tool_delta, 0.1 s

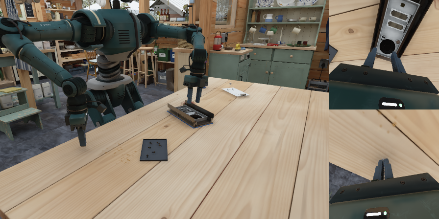R -302 402 710, 0 100 0, 24 0 -97, 4. L 137 336 983, -8 100 -5, 83 9 55, 41. Base. Camera 436, 0 36 93, 100 0 0

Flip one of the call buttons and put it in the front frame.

R503498476502502500496 L517484484519501487495
